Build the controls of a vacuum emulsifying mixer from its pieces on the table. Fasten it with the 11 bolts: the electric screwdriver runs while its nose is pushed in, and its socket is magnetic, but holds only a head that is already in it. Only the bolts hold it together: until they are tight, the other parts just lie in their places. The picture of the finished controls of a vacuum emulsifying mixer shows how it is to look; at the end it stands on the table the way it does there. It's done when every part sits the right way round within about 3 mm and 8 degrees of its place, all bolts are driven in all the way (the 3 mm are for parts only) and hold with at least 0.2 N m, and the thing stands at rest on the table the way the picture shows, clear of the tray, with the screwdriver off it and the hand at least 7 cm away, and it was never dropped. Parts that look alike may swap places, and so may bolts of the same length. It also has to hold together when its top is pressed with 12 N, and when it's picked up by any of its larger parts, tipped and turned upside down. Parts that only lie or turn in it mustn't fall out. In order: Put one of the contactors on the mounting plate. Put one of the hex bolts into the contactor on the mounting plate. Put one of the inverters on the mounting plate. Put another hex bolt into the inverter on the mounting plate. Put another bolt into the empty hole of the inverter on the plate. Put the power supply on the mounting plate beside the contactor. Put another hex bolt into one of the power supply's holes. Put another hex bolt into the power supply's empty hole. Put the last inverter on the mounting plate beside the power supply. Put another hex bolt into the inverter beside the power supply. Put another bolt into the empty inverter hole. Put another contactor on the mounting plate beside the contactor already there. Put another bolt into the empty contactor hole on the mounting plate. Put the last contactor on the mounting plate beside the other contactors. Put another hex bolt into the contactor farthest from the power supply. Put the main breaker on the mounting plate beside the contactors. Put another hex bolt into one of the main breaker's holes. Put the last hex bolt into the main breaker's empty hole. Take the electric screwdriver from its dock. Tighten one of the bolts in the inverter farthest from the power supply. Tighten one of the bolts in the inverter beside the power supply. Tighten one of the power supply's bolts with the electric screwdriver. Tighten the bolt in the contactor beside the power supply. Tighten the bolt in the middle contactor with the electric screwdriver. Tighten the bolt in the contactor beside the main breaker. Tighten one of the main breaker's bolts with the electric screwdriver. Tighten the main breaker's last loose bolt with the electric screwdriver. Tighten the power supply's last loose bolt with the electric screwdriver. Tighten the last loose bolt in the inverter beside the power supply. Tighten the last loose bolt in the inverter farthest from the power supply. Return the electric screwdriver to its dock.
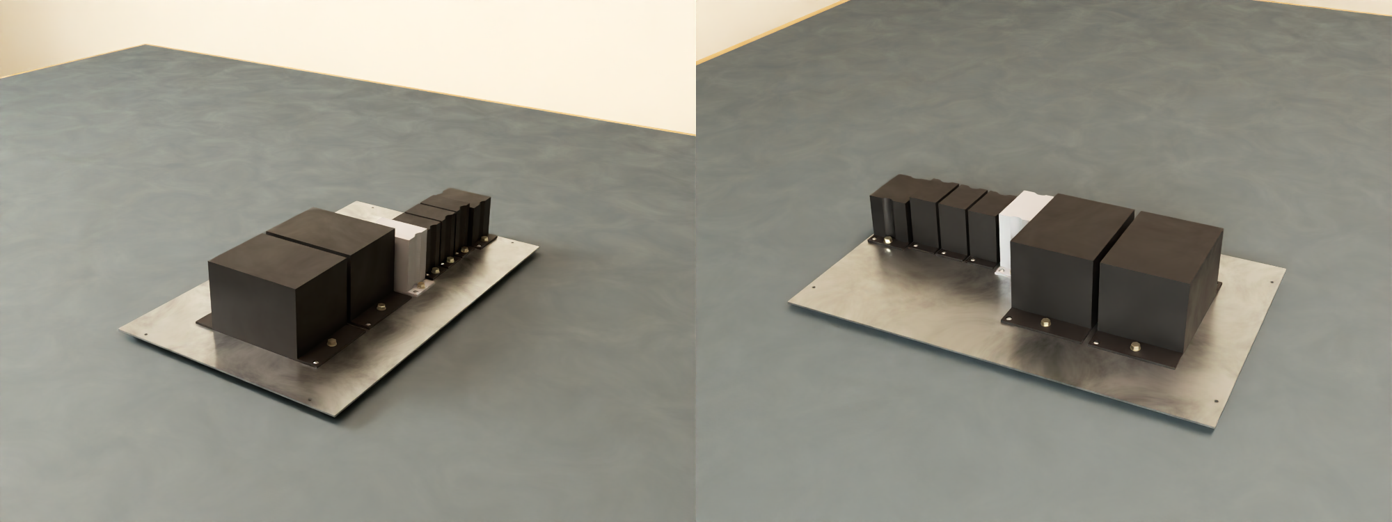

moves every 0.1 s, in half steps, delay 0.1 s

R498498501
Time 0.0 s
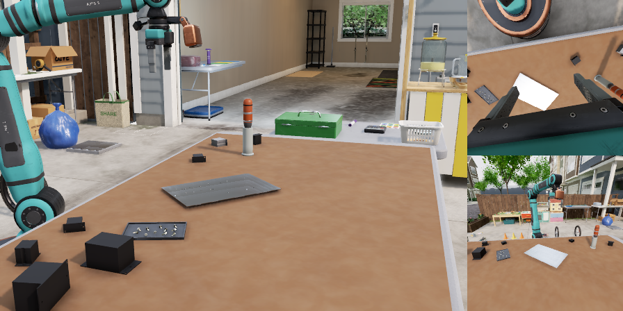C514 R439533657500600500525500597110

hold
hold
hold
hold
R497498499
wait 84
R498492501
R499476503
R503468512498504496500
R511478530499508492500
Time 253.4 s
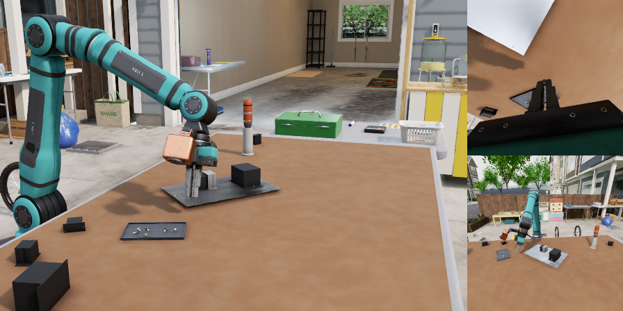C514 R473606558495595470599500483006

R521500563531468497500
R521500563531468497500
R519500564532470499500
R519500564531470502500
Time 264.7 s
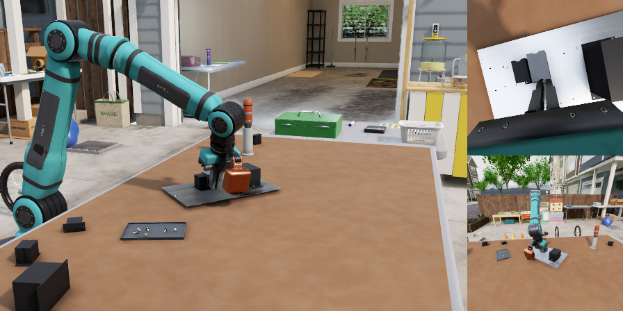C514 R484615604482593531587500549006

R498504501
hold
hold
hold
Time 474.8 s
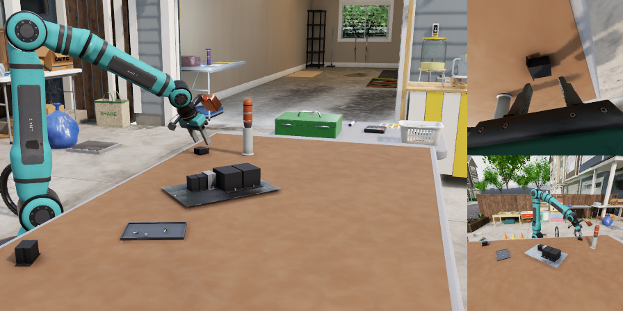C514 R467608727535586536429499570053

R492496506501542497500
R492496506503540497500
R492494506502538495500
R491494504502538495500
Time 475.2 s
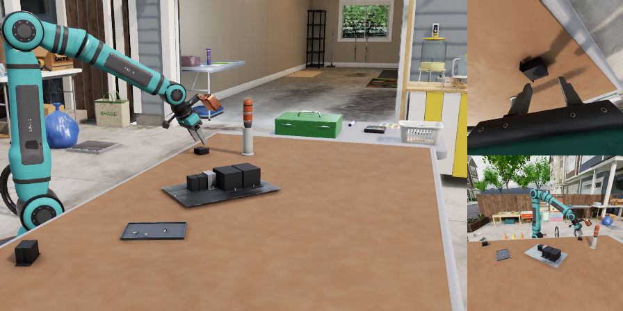C514 R466608728545586527450499586053

R492494501502538495500
R492496501501538493500
R493496503503536492500
R493494503502536490500
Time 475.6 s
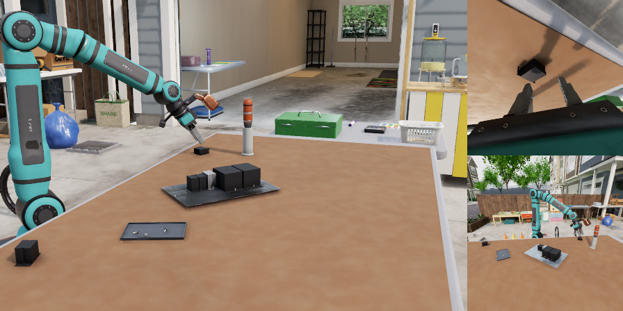C514 R464608729553583516471500596053

R495494502502538490500
R495494502501540487500
R493494503500542485500
R492492501500542485500
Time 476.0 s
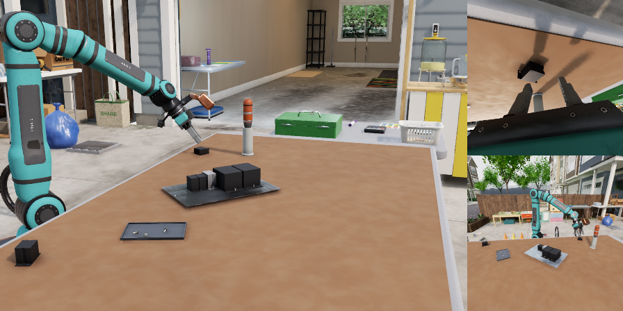C514 R463607730562579501498500600053

R492492501500542485500
R489492500497542484500
R487494501495542483500
R489494500495542483500
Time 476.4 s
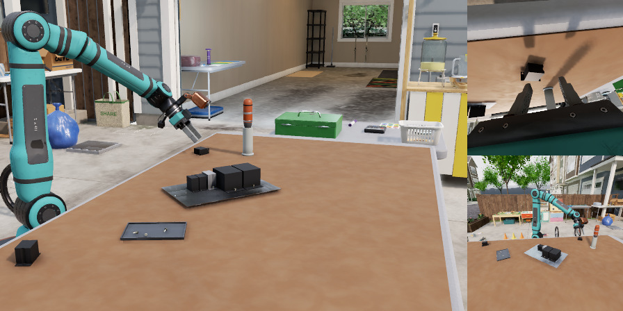C514 R462606730567573486521499598053

R489494500493542484500
R489494500492542482500
R487494499490542482500
R487496499488540483500
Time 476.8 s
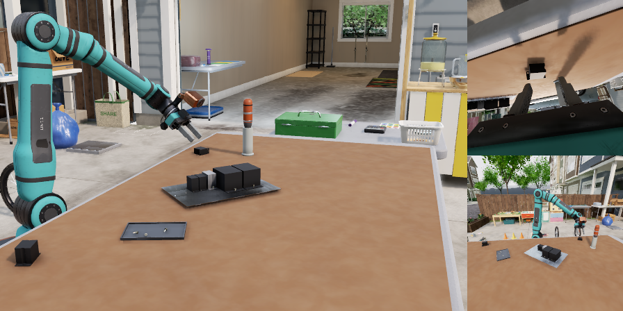C514 R460606730568563463549499587053

R487498501489538485500
R491504500490534487500
R495512493491530489500
R501518488492520492500
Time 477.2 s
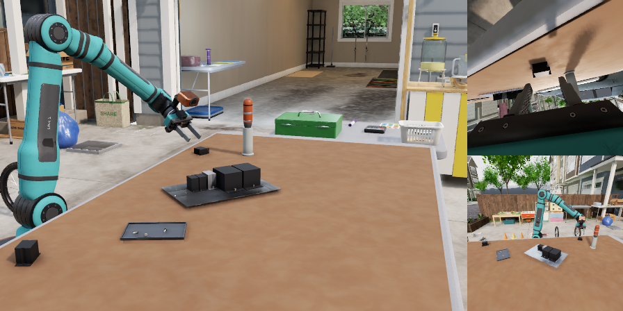C514 R459606731563556446565499576053

R507522486
R510518487498504501500
R505510491
hold
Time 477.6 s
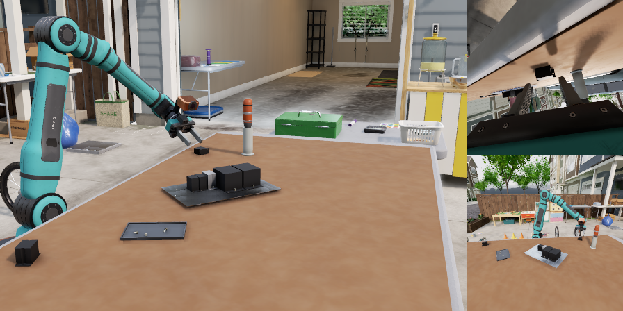C514 R460610728560553441570500571053

hold
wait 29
R502500495
R510504487
R514508483
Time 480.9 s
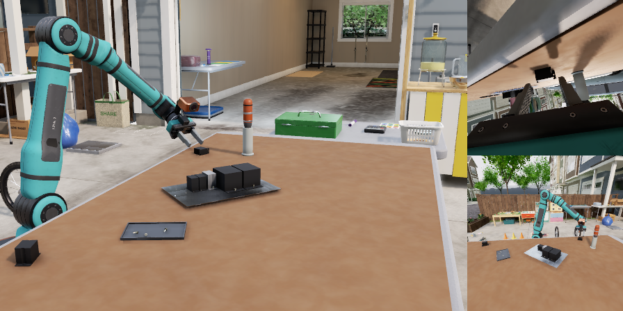C514 R461611728560553441570500571053

R515510480
R512510484
R511508484
R508506488
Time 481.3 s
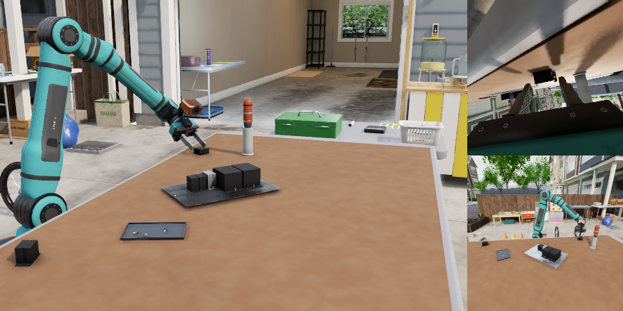C514 R464613725560553441570500571053

R505504491
R503502497
R501498497
hold
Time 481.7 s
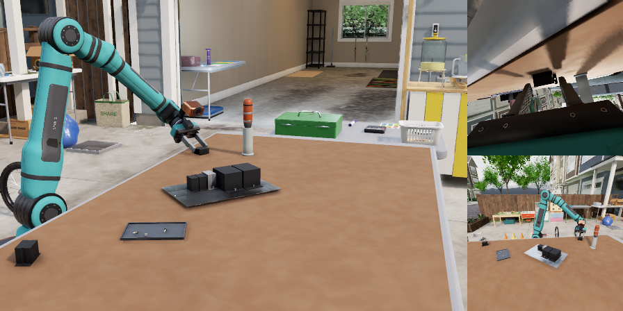C514 R465614724560553441570500571053

R499496498499500498460
R497498499499500498460
R497498499500500500460
R497498499500500500490
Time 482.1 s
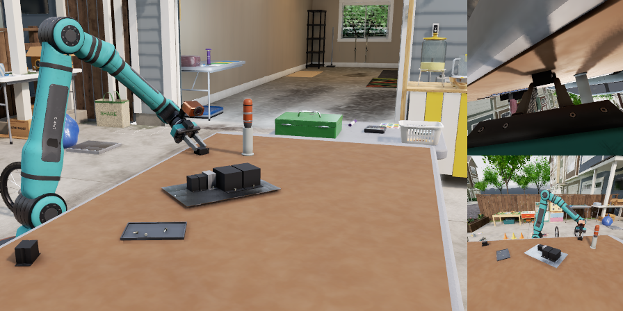C514 R465614724561553440570500571034

R497498499500500500490
R497498499500500500490
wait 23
R497492499
R497476499
R497458493503498503500
R495444485508494508500
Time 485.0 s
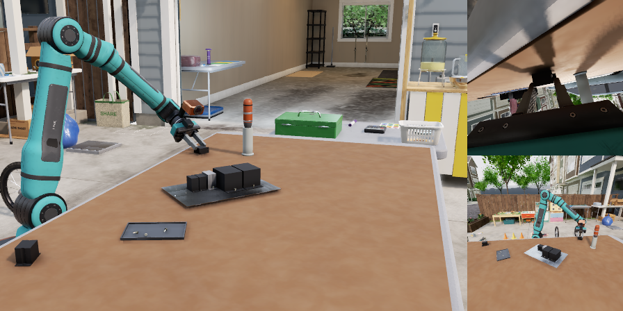C514 R465611723560553441570500571034

R494444472512488512500
R491454460517482519500
R492470451520480522500
R490486448522478525500
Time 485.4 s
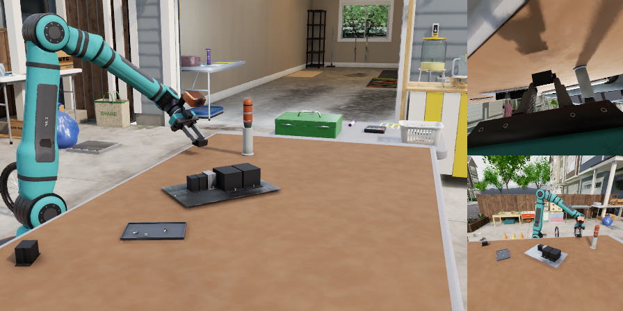C514 R464603717559565452563501578034

R489496444523476527500
R486502443522476530500
R486502443519476529500
R486504443517476530500
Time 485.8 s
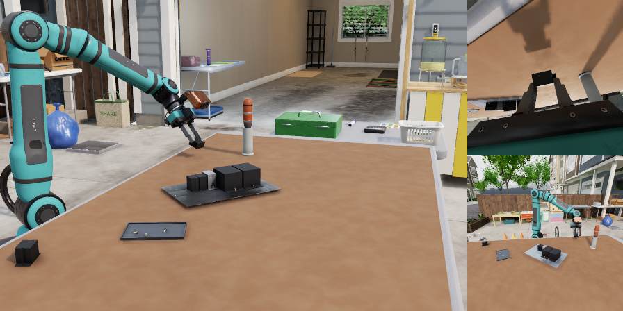C514 R462604707551580470550500586034

R484502444517476530500
R484500444516476532500
R481500443514476533500
R483500442513476534500
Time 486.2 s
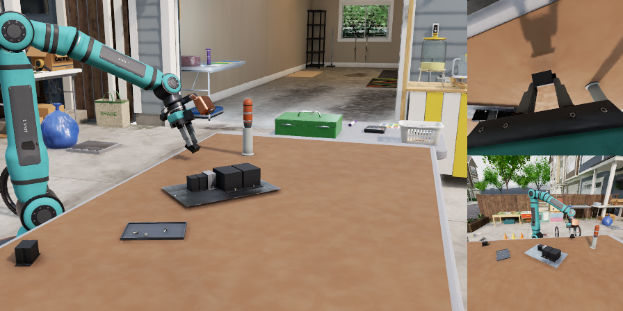C514 R460605697537592485537500593034

R481500443512476532500
R481500443510476533500
R481500441508476534500
R481500441507476536500
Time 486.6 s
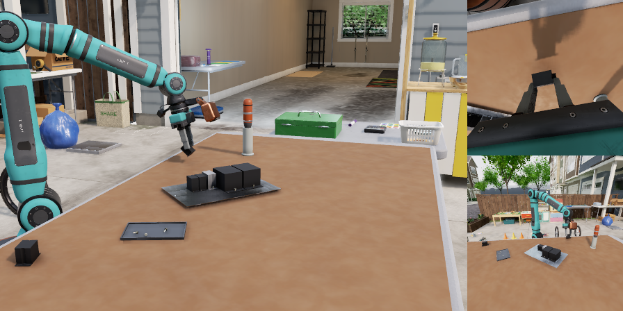C514 R457605686519598496522500598034

R481498441507476536500
R481496441504476535500
R482496438503476536500
R482498438501476537500
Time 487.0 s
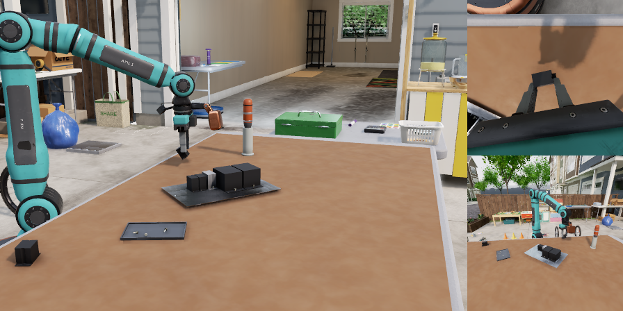C514 R454605676497600501507499600034

R484498437501476537500
R483496436498476536500
R482496434496476537500
R484496433494476537500
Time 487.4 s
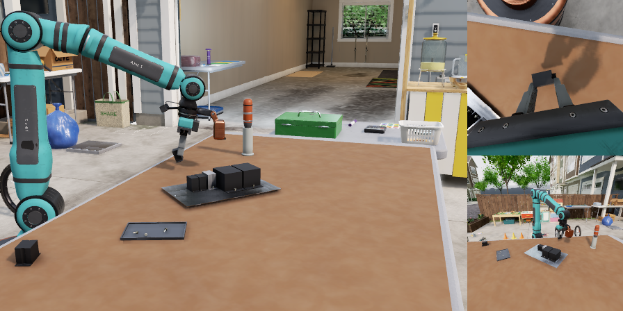C514 R451605663472596498490499599034

R483498431494478535500
R484500433493478534500
R484504433493480529500
R487514436493484523500
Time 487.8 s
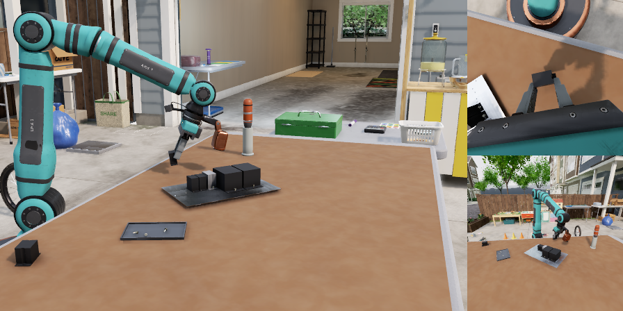C514 R449605652456589491478499598034

R490524443494488516500
R492530462495494509500
R496526480
hold
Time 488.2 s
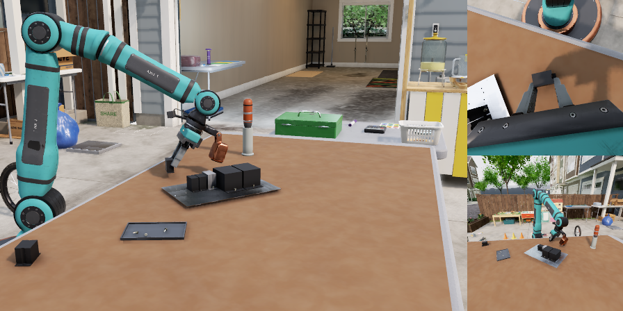C514 R447611644450585486474500596034

R499504498
hold
hold
R498498501
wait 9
R497502499
R497510499
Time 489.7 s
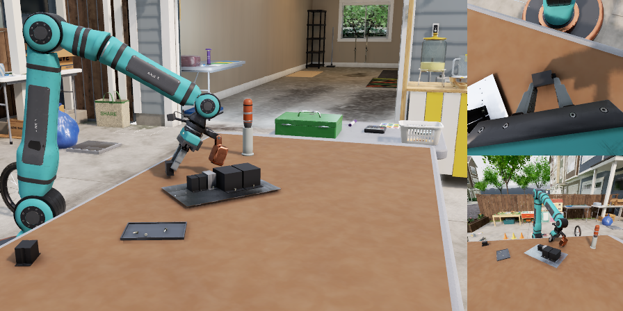C514 R448611644450585486474500596034

R496514500
R496514500
R496510500
R496506500
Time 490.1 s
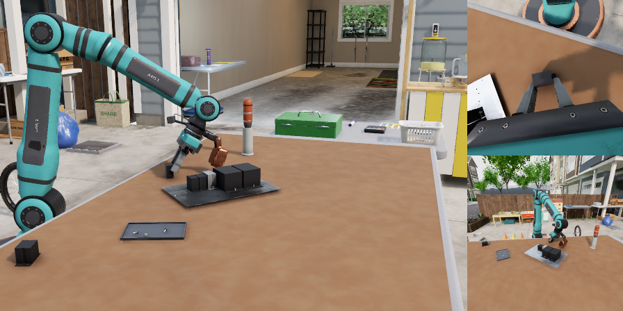C514 R447614644450585486474500596034

hold
hold
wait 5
R497502499500500500517
hold
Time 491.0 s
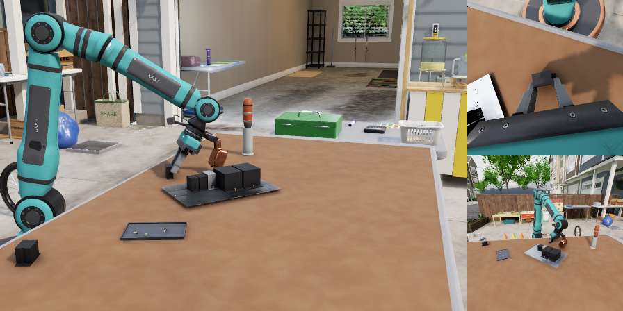C514 R447614644450585486473500596045

hold
R498498501
hold
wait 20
R503490501
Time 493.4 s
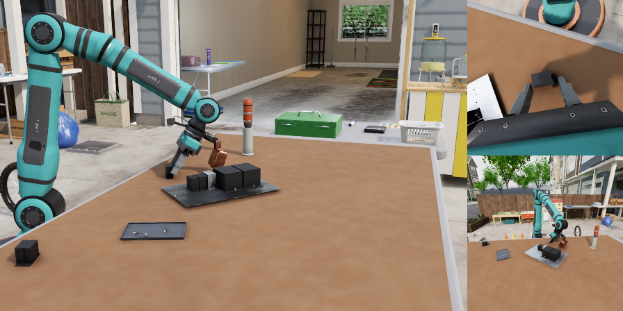C514 R447615645450585486473500596051

R510478502
R516464506501500497500
R518458507502500495500
R515458504503500488500
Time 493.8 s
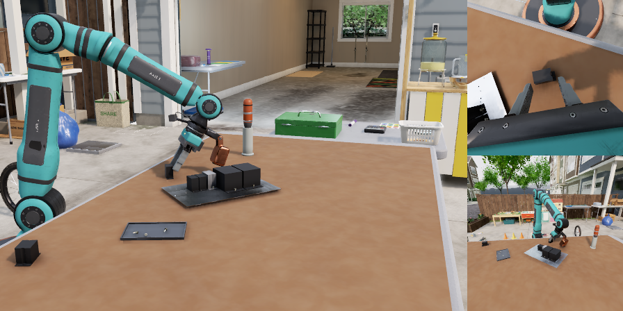C514 R450609646451586487473500596051

R504464500506500480500
R492468497508500473500
R482472495509500466500
R478472494511500460505
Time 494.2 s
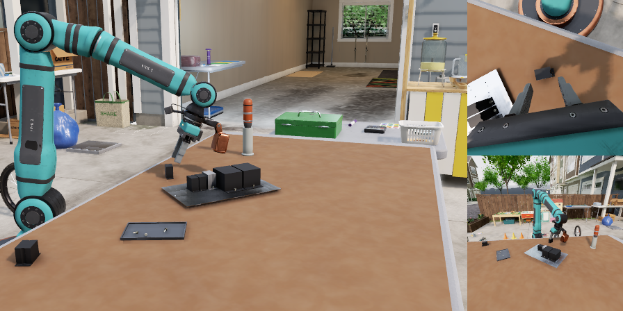C514 R449603645467594491473500596053

R475472493512500458500
R475474493510500458497
R478480494511500460500
R483496496509500466500
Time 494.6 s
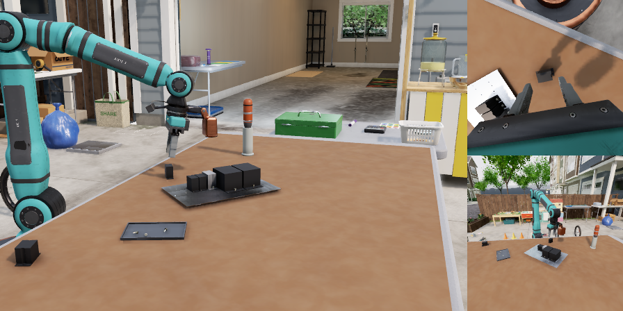C514 R445600644489599497473500596053

R489516496507500471500
R495530498504500479500
R497534499
R498526501
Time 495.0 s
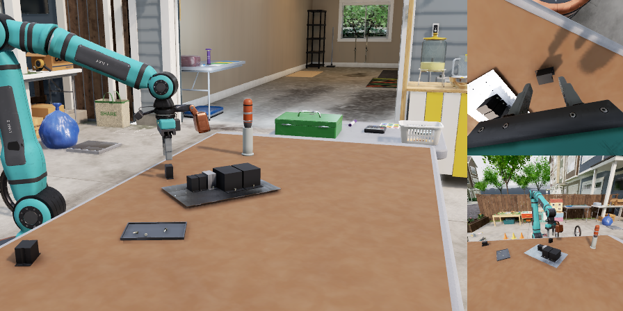C514 R444604644503600501473500596053

hold
hold
hold
hold
hold
